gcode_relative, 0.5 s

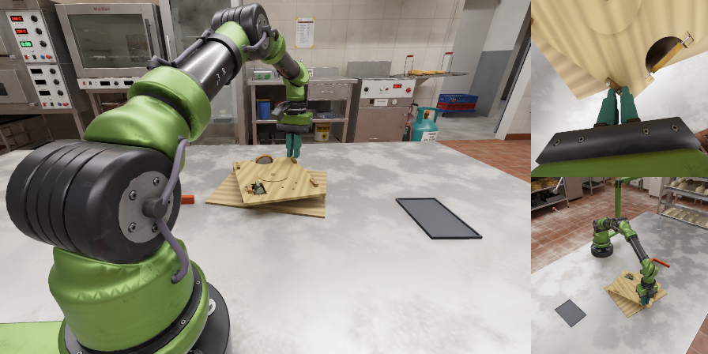R 537 -228 58, 0 0 -100, 47 88 0, 11. Camera -174 -122 314, 90 -2 -43, -3 -100 -1

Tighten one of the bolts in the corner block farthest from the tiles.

G91 G1 X-0.3 Y3.6 Z-0.5 A0.0 B0.1 C42.4 S11.0
